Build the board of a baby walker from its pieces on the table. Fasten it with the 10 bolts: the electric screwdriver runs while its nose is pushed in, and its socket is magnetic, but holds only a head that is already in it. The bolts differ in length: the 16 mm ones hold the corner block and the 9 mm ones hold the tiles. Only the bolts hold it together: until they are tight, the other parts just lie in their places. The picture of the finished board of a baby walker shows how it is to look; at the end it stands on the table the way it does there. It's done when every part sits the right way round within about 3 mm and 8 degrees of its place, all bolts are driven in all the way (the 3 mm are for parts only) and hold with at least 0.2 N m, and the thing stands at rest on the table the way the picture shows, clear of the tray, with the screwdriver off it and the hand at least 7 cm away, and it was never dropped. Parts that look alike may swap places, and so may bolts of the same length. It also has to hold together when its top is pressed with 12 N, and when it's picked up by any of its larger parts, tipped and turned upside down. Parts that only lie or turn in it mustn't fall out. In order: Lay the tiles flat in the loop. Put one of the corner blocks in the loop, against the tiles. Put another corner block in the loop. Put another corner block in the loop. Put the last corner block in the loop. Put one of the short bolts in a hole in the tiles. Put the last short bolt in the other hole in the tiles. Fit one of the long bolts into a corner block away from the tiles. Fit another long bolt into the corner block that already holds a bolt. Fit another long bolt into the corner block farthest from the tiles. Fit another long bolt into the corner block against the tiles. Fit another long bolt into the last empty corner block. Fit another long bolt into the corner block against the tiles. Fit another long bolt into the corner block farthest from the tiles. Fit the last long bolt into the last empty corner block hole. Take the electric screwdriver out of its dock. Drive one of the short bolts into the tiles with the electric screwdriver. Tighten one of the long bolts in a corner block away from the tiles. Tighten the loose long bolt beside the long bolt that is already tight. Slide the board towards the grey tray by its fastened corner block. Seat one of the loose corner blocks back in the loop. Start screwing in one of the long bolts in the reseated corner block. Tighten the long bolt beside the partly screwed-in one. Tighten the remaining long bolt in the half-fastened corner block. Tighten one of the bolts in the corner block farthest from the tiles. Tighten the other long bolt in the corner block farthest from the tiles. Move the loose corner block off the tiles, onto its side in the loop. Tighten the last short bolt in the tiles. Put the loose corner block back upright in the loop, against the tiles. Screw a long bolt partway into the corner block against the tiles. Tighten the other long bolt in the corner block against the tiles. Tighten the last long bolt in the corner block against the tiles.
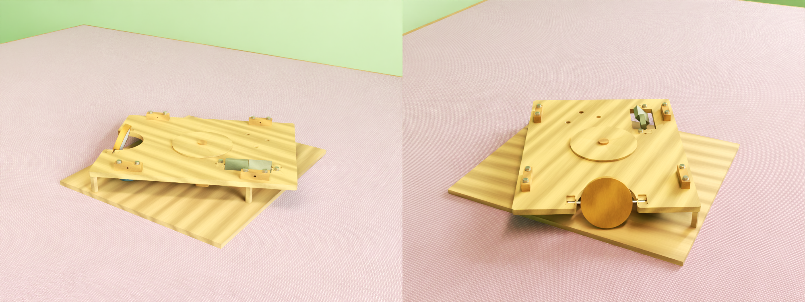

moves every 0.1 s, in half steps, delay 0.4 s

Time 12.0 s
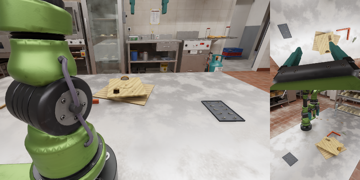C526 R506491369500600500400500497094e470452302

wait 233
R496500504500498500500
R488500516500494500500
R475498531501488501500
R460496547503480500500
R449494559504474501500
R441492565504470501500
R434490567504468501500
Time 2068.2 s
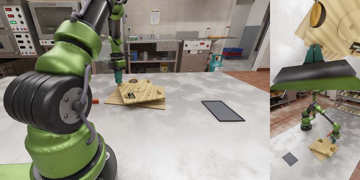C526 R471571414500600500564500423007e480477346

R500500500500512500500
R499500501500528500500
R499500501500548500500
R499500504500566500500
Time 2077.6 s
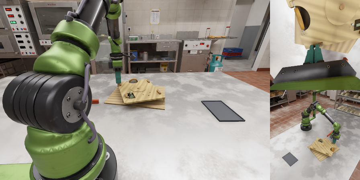C526 R470571415500600501511501401006e477477346

R504500501500578500500
R504500501500578500500
R503500503500578500500
R503500503500578500500
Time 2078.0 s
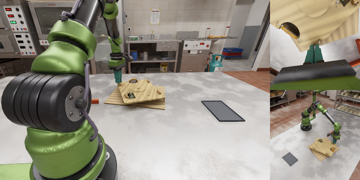C526 R471571416500600500455500411006e473477347

R503500503500576500500
R503500503500576500500
R504500501500578500500
R503502500500578500500
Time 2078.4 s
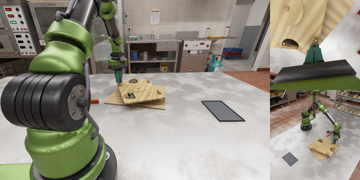C526 R471571416500600500414500449006e470477347

R504502498500578500500
R503502497500576500500
R503502497500576500500
R503500497500578500500
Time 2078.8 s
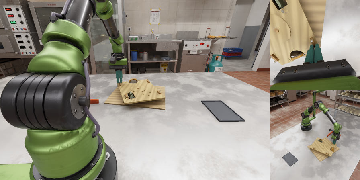C526 R472571416500600500400500504006e466477348

R503500497500578500500
R503500497500578500500
R503500497500578500500
R503500497500578500500
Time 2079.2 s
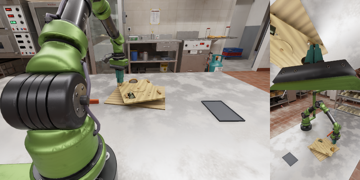C526 R473571416500600500418500557006e463477348

R503500497500576500500
R501500499501568499500
R500500500501554499500
R500500500501534499505
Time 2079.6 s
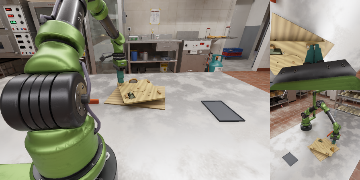C526 R474571415500600500463500593006e459477348

R500500503501514501500
R500500503
R500502500500500500500
R499500499501492499500
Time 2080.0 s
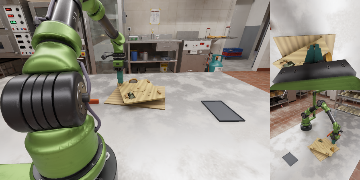C526 R474571415500600500511500599006e455478348

R500498500500476500500
R499498501500456500500
R500500503500436500500
R499500501500426500500
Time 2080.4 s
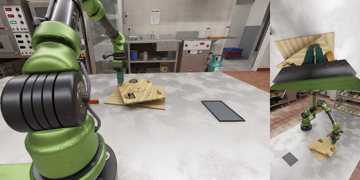C526 R474571415500600500518500598011e455478348

R499498504500424500500
R499498504500422500500
R499500504500422500500
R497502503500422500500
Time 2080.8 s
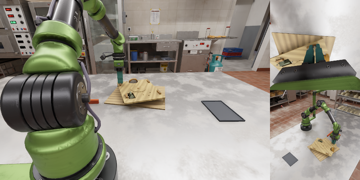C526 R473571415500600500488500599011e457477348

R497502503500422500500
R496500502500422500500
R496500502501424499500
R497500500501424499500
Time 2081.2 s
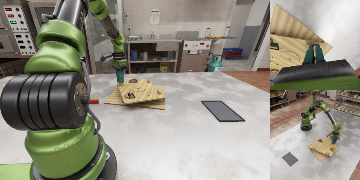C526 R473570416500600500436500577011e461477348

R497500500499422499500
R496500499499422499500
R496502499500422500500
R497500500500422500500
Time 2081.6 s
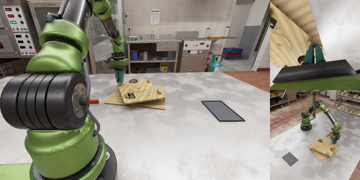C526 R472571416500600500407500537011e465477348

R499498499500424500500
R496500499500424500500
R497500497500422500500
R497500497500422500500
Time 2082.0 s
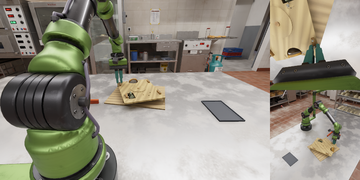C526 R471571416500600500404501473011e468477347

R497500497500424500500
R498500496499424499500
R500500494499422499500
R501500496500422500500
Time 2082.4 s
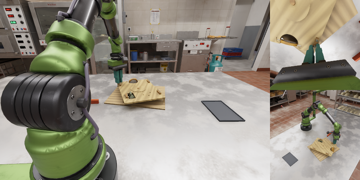C526 R471571416500600500434500425011e472477347

R501500496500422500500
R501500496500422500500
R501500496500422500500
R500500497500432500500
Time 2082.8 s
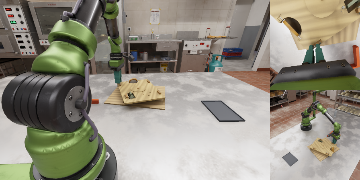C526 R470571415501600500484500401011e475477346

R501500499500446500500
R501500499500466500500
R501500499500486500500
hold
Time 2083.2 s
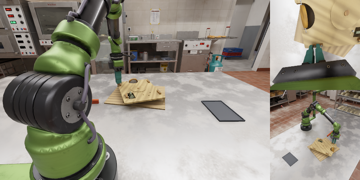C526 R471571414500600500534500406011e479477346

hold
hold
hold
hold
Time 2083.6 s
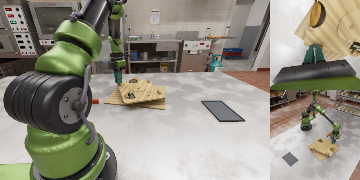C526 R471571414500600500564500423011e480477345

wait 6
R500500500500500500497
R500500500500500500508
hold
R500500500500500500497
hold
hold
R500500500500500500508
R500500500500500500497
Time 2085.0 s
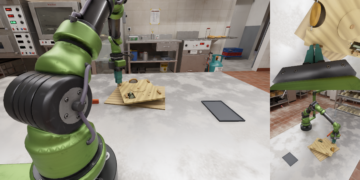C526 R471570414500600500564500423009e480477345

hold
R499500501500510500500
R499500501500524500500
R499500501500544500508
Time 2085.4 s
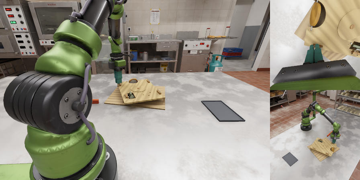C526 R471570414500600500564500423006e480477345

R497502503500564500497
R499502504500576500500
R499502504500578500500
R499502504500578500508
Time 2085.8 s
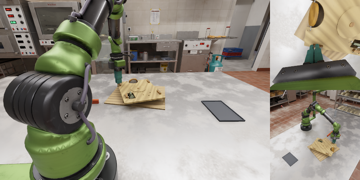C526 R471570414500600500557500418005e480477345

R500502503500576500500
R500502503501576501500
R502500504501578501500
R503500503500578500500
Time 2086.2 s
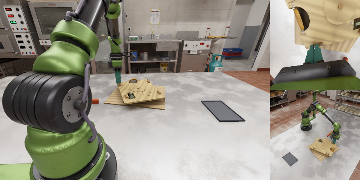C526 R470570415501600500509500400005e476477346

R501500501499578501500
R501500501499578501500
R503500503500578500500
R503500503500578500500
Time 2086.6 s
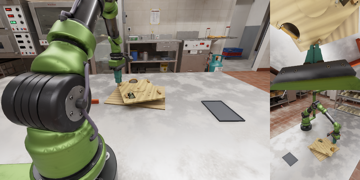C526 R471570416500600501454501411005e473476347

R503502503500578500500
R503502503500576500500
R504502501500576500500
R504502501500578500500
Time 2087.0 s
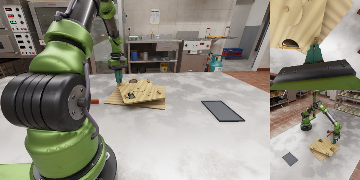C526 R471570416500600500417500444005e469477347

R506500500500578500500
R504500498501578499500
R504500498501578499500
R504500498500576500500
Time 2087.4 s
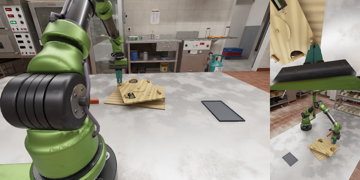C526 R472570416500600500400500505005e466477348

R503500497501576501500
R503500497500578500500
R501500496500578500500
R501500496500578500500
